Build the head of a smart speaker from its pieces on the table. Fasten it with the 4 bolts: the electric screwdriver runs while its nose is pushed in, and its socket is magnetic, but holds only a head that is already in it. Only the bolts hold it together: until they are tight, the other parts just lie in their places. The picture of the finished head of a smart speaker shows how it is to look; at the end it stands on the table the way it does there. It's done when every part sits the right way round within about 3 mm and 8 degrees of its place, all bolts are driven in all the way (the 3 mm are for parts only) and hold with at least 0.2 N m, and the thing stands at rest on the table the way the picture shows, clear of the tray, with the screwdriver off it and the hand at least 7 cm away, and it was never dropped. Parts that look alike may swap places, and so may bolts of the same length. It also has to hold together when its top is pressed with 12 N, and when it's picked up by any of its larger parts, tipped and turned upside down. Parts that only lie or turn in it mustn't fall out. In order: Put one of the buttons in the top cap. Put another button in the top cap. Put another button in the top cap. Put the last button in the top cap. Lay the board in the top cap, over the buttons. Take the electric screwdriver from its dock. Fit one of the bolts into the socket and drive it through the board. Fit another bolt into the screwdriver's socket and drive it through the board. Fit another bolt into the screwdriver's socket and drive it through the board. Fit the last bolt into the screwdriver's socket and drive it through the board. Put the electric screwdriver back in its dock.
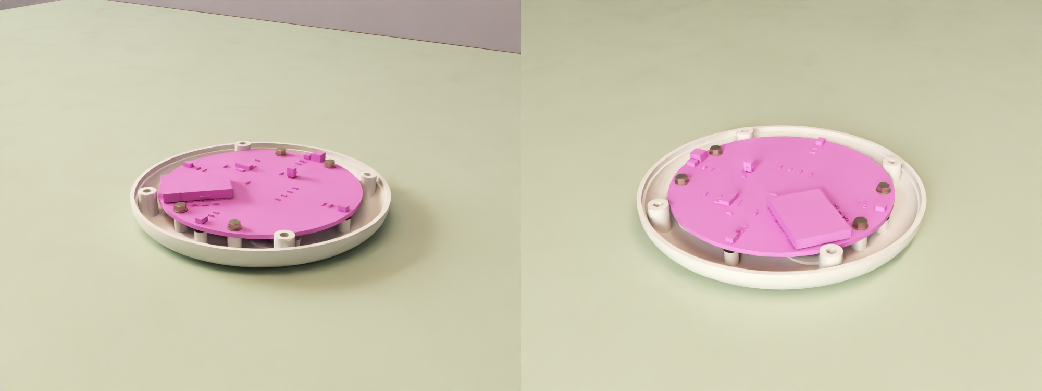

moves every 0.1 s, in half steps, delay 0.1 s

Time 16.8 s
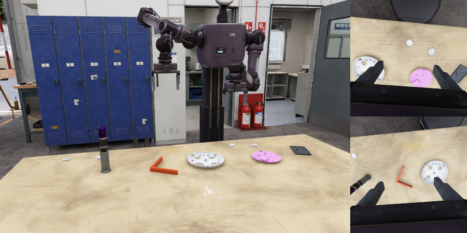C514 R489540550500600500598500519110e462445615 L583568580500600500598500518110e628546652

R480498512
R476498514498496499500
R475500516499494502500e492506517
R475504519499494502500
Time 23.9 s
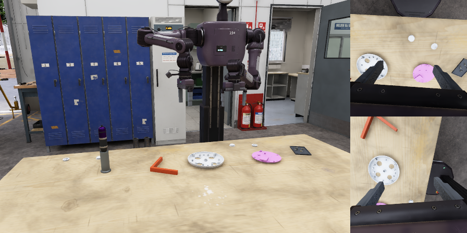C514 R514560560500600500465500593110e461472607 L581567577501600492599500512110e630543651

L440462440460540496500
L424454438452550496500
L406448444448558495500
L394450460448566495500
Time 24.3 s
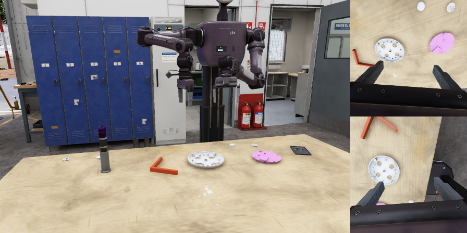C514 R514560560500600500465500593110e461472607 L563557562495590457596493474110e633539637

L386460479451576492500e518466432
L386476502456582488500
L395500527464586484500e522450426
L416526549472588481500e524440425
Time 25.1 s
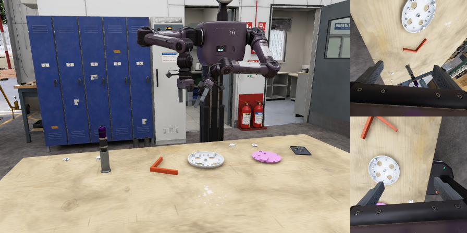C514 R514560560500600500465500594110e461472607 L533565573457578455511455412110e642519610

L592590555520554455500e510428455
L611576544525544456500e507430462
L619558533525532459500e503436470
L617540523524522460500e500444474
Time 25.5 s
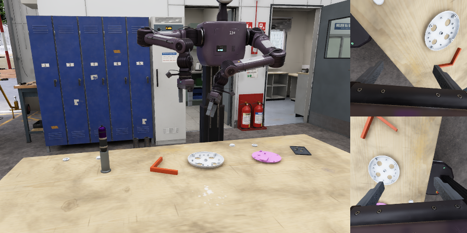C514 R514560560500600500464500593110e461472607 L553584583472594482464472411110e645503601

L609526517520514465500e496452479
L593512512518510471500e497460485
L572504508513506477500
L548500504510502485500e494480495
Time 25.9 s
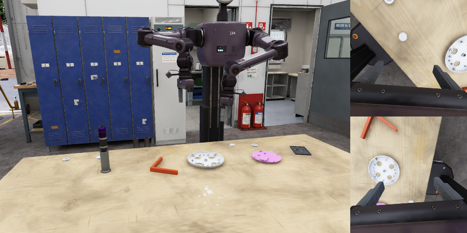C514 R514560560500600500465500593110e461472607 L574589585495600497451495413110e646493596

L525500504
hold
hold
hold
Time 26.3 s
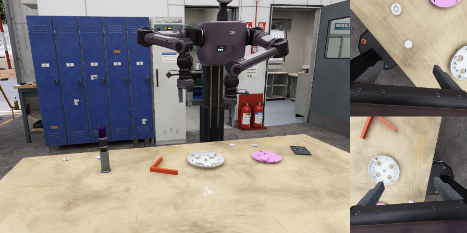C514 R514560560500600500465500593110e461472607 L579589586500600500451500413110e646490596

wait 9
R502504504 L503504502
R502516504e502520497 L503516502e494516498
R502530501e502538497 L502530504e494532498
R502540501e502548497 L500542503e496546499
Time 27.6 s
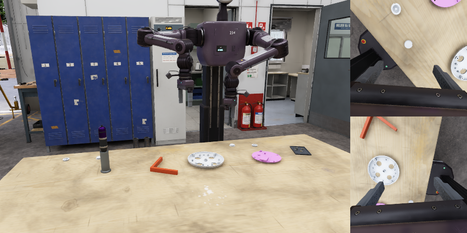C514 R514562560500600500465500593110e461473607 L579591586500600500451500413110e646492596

R502550501e502554497 L500550500e496554499
R500558503e502562497 L502558501e497562498
R500560503e502564497 L502560504e497564498
R502558504e501562496 L502560504e498564496
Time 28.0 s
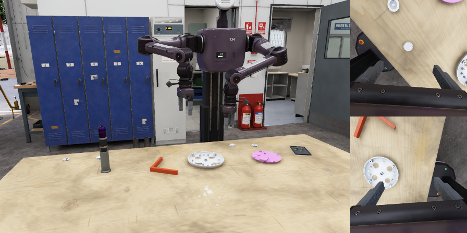C514 R514574560500600500465500594110e461485607 L579602586500600500451500413110e645503596

R503554502e501558496 L502556501498500499500e498560493
R503546502e501552496 L502548501e497552490
R502534501e501540496 L500534503e500540490
R500522503 L503520502e501528488
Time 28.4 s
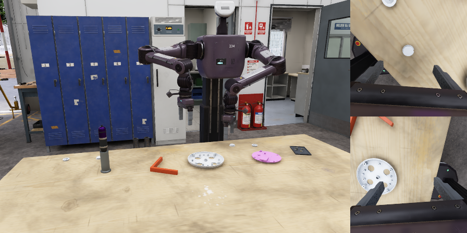C514 R514587560500600500464500593110e461499607 L579616586500600500451500413110e645517597

Re501510496 L503508502
hold
hold
L500500503
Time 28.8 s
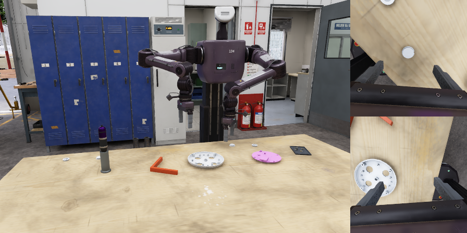C514 R514589560500600500464500593110e461501607 L579618586500600500451500413110e646519596

hold
hold
hold
hold
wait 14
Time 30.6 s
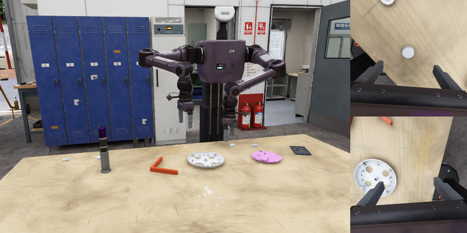C514 R514589560500600500465500593110e461501607 L579618586500600500451500413110e645519596

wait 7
L502500501500500500479
L507504501500496500500
L512512497500492500460
L518518496500488500460
L521522496500484500460
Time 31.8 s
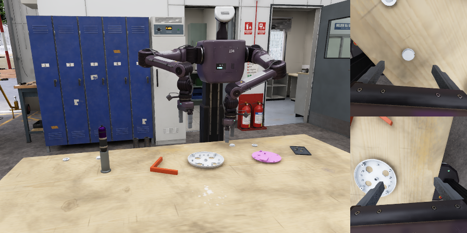C514 R514589560500600500465500593110e461501607 L581620585501600500456501410090e647520597

L518524496500486500460
L514526496500490503470
L507524498499494502500
L503516502500498500500
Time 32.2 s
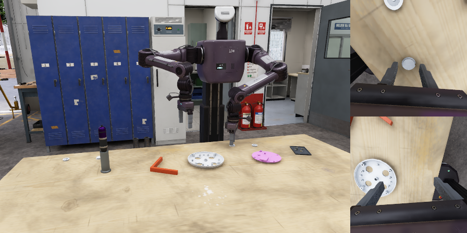C514 R514589560500600500465500593110e461501607 L584625584500600501463500407046e648523598

L500510503
L502508501
hold
hold
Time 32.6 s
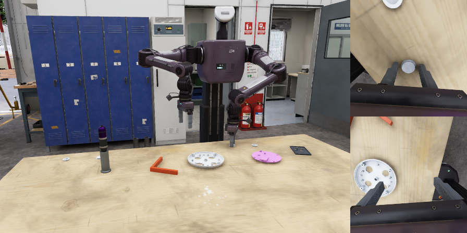C514 R514589560500600500465500593110e461501607 L584628584500600501463501407046e648524598

L502498501500500500478
hold
L500498503
hold
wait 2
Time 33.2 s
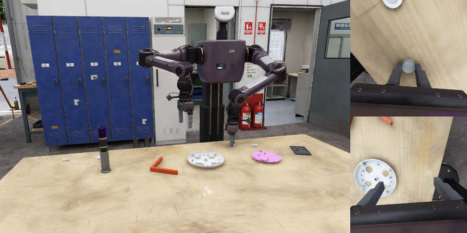C514 R514589560500600500465500593110e461501607 L584628584500600501463501407028e648524598

hold
hold
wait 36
R509498502501502496496 L503496502
R522496502504506488500 L503486502
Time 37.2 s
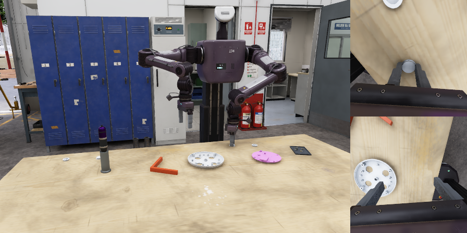C514 R514589560500600500465500593110e461501607 L584628584500600501463501407028e648524598

R542492502510512475484 L500468500498500503500
R570488502519518456500 L497444498496504512500
R590484502526524444486 L496432492493510528500
R602480499533526439500 L493434479489516547500
